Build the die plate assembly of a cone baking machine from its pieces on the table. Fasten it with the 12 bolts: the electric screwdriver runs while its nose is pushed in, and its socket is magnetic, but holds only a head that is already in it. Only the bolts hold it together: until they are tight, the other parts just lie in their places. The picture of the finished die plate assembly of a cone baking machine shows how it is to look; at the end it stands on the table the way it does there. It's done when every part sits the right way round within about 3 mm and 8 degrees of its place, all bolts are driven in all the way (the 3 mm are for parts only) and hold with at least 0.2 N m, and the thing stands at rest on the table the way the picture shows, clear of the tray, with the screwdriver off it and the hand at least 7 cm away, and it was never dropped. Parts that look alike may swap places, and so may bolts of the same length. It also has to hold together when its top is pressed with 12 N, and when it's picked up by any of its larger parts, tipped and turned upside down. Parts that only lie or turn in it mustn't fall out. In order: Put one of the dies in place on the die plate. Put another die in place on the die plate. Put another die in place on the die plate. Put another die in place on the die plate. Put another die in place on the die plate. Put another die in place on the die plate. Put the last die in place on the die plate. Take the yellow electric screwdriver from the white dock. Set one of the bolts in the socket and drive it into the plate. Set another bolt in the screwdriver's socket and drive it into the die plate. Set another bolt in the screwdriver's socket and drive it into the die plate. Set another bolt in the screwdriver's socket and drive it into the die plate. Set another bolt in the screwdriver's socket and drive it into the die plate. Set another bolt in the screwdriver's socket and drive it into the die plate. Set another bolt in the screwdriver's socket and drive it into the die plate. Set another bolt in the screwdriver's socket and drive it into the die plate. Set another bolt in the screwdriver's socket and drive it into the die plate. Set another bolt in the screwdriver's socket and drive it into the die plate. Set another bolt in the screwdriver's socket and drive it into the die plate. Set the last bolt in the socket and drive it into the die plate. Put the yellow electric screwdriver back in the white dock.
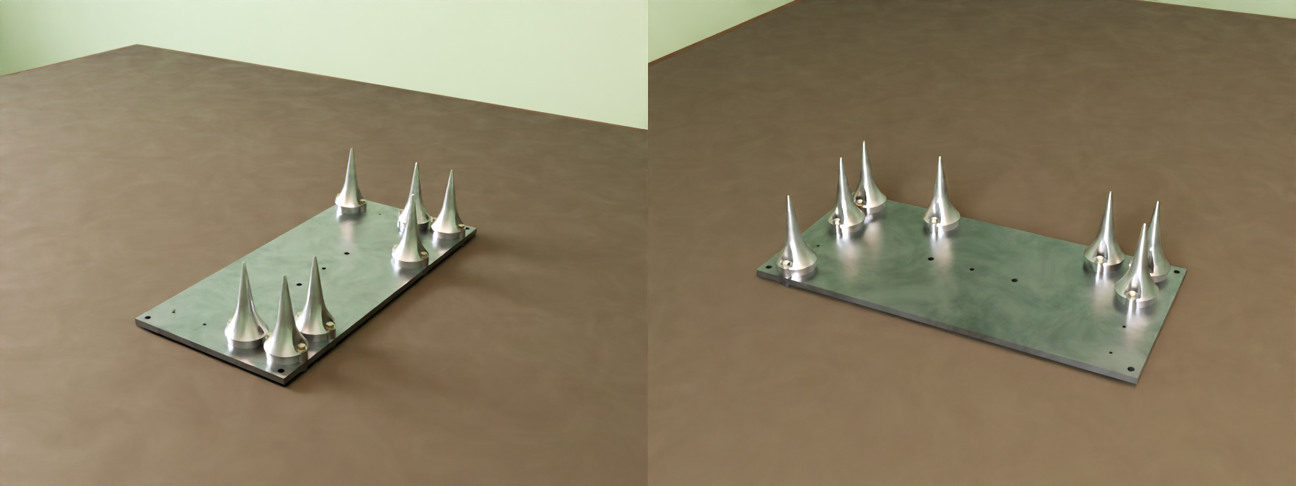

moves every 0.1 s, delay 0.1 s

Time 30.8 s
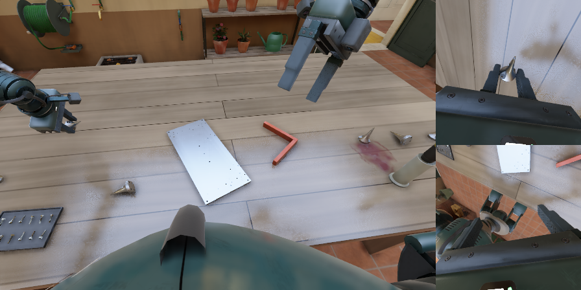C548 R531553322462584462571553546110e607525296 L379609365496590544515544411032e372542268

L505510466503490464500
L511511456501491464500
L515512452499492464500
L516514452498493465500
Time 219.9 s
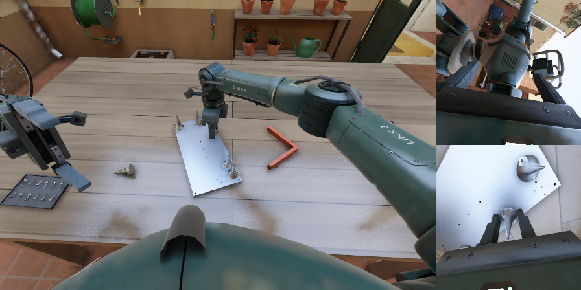C548 R493626369498600500520501598039e546556318 L443558293582493444506402520110e367555254

R500500500
R500499499
R501496500
R501491501
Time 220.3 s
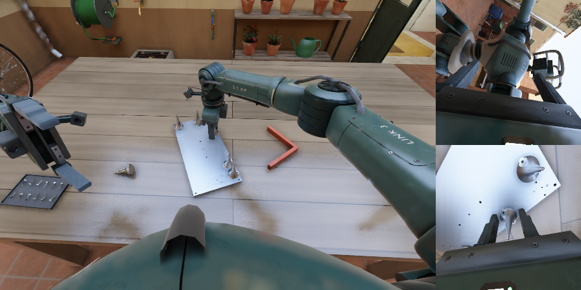C548 R493625369498600500520501598041e546556318 L443558293582493444506402520110e367555254

R501484500
R501478499
R501473499
R501470500
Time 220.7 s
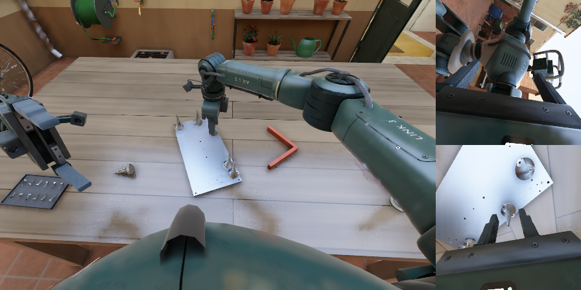C548 R493618369498600500520501598041e548553319 L443558293582493444506402520110e367555254

R500472500
R499477500
R499484501
R499490501
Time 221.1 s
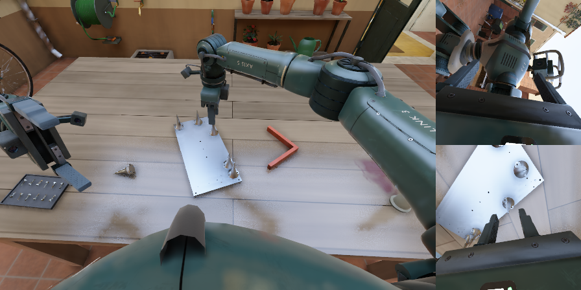C548 R493607369498600500520501598041e549547320 L443558293582493444506402520110e367555254

hold
R500499500
hold
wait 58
R501499499500501500540 L499501501501500500493
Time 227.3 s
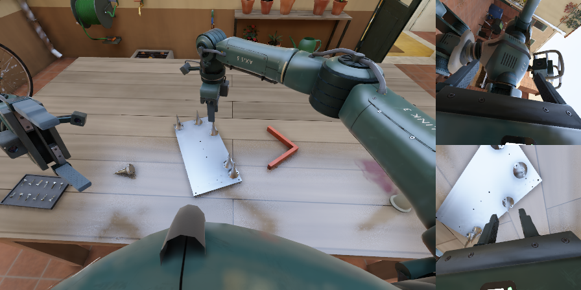C548 R493606369498600500520501598041e549546320 L443558293582493444506402520110e367555254

R504496495499502500540 L498505503505499500500
R508491490498504502540 L496510507510498500493
R513486485496507504540 L493517512516496501500
R519482479494510505540 L490524516522495501493
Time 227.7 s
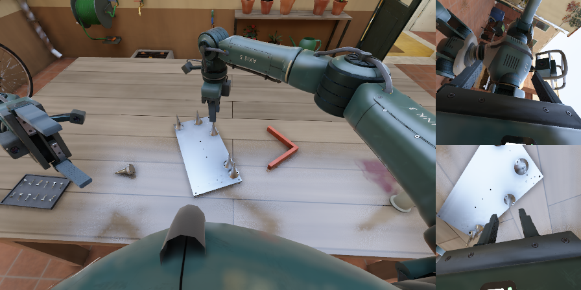C548 R495604367497600499523502597041e552546320 L442560294583497444505401513098e367556254

R524478473492512505540 L487531521529495502500
R526475469490514506540 L485535524533495502493
R528474467489515506540 L484537526535496503500
R529474467489515506540 L484537526535497504493
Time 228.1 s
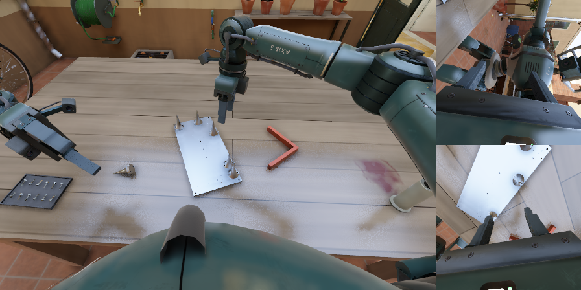C548 R503595356488599490539514591066e569544318 L437572302587519454507404474084e368557254

R529472467488514505535 L484537526535499504500
R528471467488514505500 L484538526536500505493
R527471467487514504500 L483537526536500506500e499501496
R527472467487514503500 L482536527535501507493
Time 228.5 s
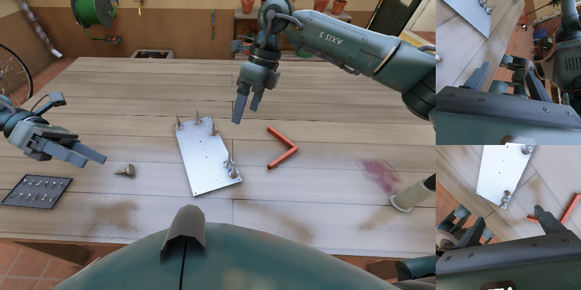C548 R514583343477595479555531578102e587543312 L430587313586543472512429431070e368559254

R527471467487514503500 L482536527535502508500
R525473469487512503500 L484533526533502508493
R523476473488510503500 L485528523529502508500
R518482479490508502500 L488522519523502507496
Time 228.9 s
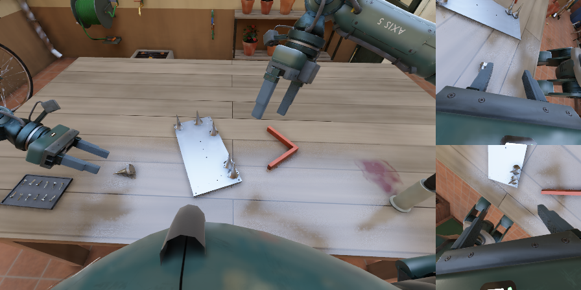C548 R525571329467589468567546559110e601541303 L423603324580559496515472405056e368561252

R513488486493506501500 L492516513516502506500
R508493491495504500500 L495509508509501504500
L497503503
R501499499 L499501501501500500500
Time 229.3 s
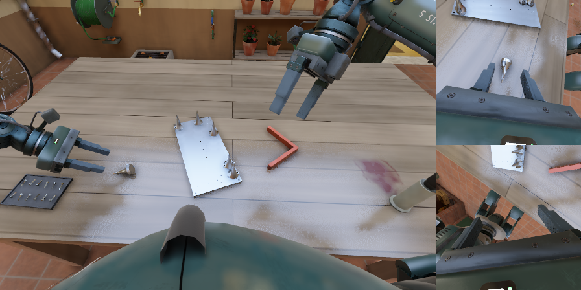C548 R531565323462585462571553547110e607541298 L419610330575565509514498401052e368563251

hold
hold
hold
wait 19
L502501500
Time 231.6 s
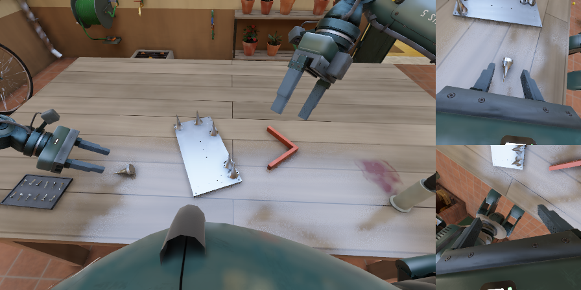C548 R531565323462584462571553546110e607541298 L419610330575565510514499401052e368563251

L505504500
L509509501
L514515502500499500500
L519519503
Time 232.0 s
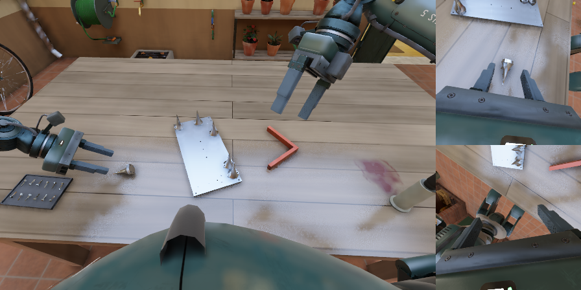C548 R531565323462584462571553546110e607541298 L422612330575565510514499401052e369564252

L522522502
L521521503
L516518503
L511514502
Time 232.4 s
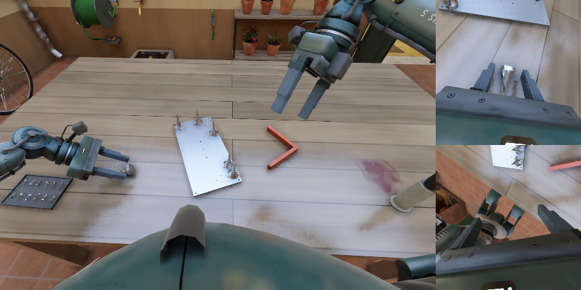C548 R531565323462584462571553546110e607541298 L431622332575565510515499401052e372570255

L507509501
L504504501
hold
hold
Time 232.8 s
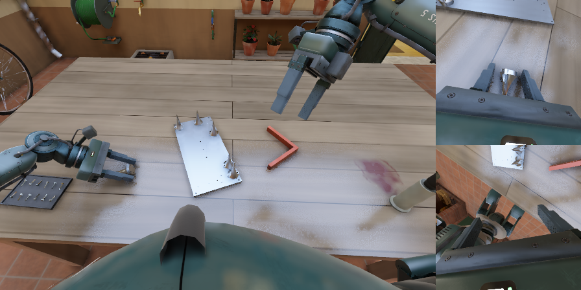C548 R531565323462584462571553546110e607541298 L433624332575565510515499401052e373571256

hold
hold
L500500500
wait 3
L500500500500500500493
hold
L500500500500500500493
L500500500500500500493
hold
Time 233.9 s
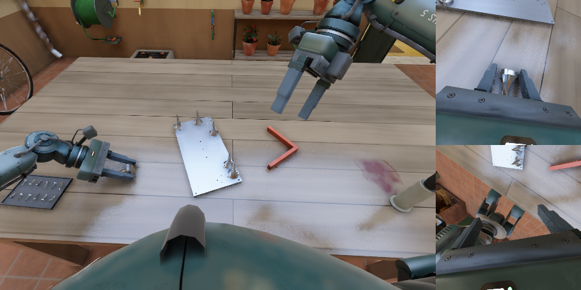C548 R531565323462584462571553546110e607541298 L433624332575565511515499401044e373571256

L500500500500500500493
hold
L500500500500500500493
hold
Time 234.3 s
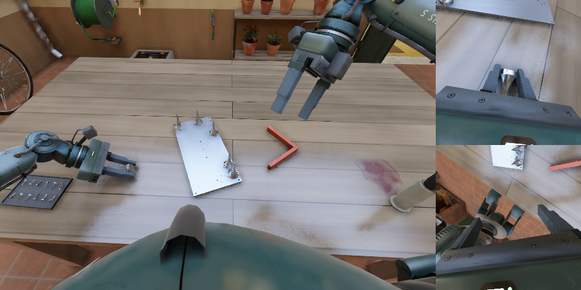C548 R531565323462584462571553546110e607541298 L433624332575565511515499401032e373571256

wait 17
L500496500500499500500
L500492500498498500500
L500489500493496499500
L500488499487492498500
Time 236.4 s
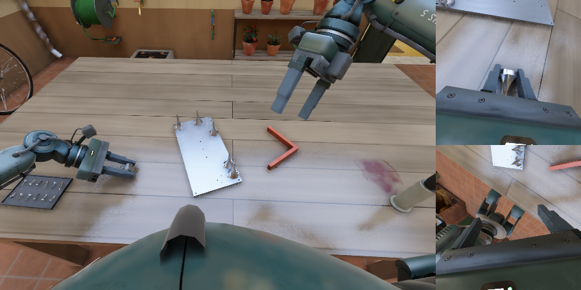C548 R531565323462584462571553546110e607541298 L433623332575565511516498401032e373570256

L499490500478486497500e498491505
L499493500471481497500
L500497501465478497500
L501500500462476497500
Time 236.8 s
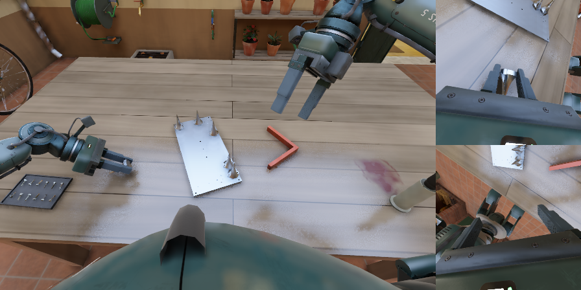C548 R531565323462584462571553546110e607540298 L433618332576565505537464414032e373567259

L500502500461475498500
L499501500461474499500
L500501500460475500500
L500501499460475501500
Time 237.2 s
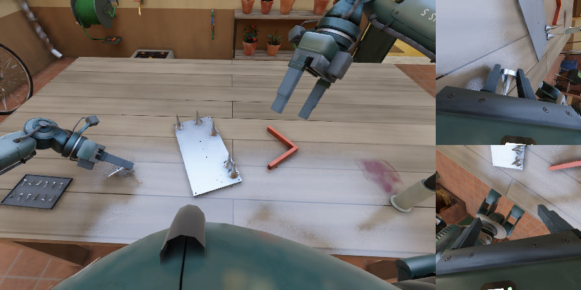C548 R531565323462584462571553546110e607540298 L433619332577564496558427465032e374565263

L500501500460475502500
L499502500460475502500
L499501500460475503500
L500502500460475504500e505493512
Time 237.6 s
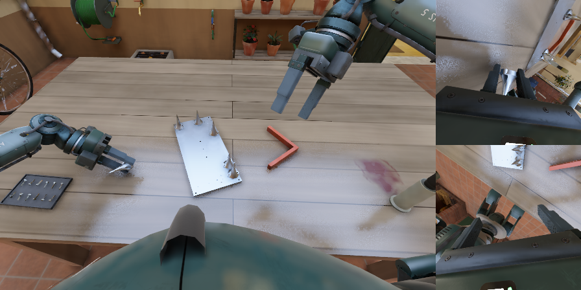C548 R531565323462584462571553546110e607540298 L433620333578561488561427531032e377564268

L499501500460475505500
L499502500461476506500
L499503500463477506500
L500504500465479506500
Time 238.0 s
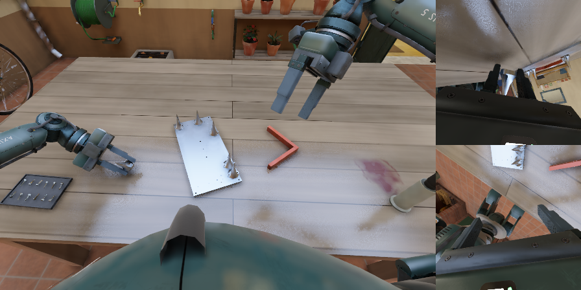C548 R531565323462584462571553546110e607540298 L432621333579559482545466583032e379562272

L500506500472484505500
L500508500480489504500
L499509499488493503500
L499508499
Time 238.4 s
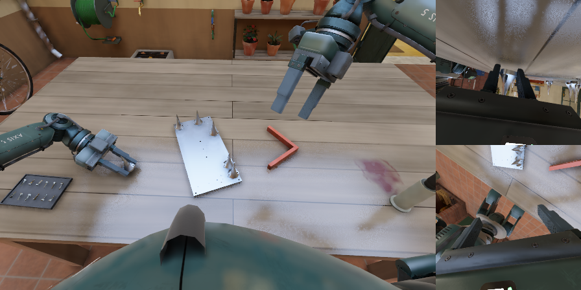C548 R531565323462584462571553546110e607540298 L432624333579557477526502596032e382563276

L500505500499499500500
hold
L500504500
L500504500500500501500
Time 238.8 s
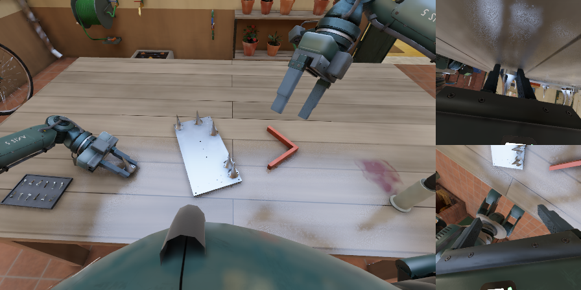C548 R531565323462584462571553547110e607540298 L432624333580556477525504597032e382564276

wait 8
L500504500500500501518
hold
hold
hold
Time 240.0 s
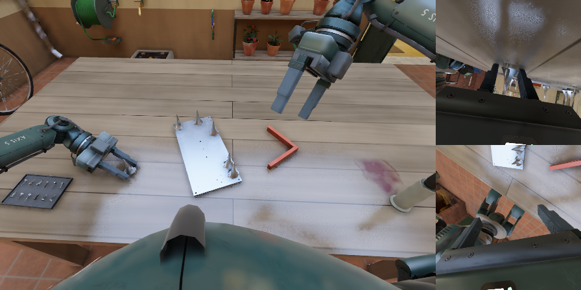C548 R531564323462584462571553547110e607540298 L431624333580556477525504597043e382564276

L502503503
L502500502
L502494501
L502485500501501502500
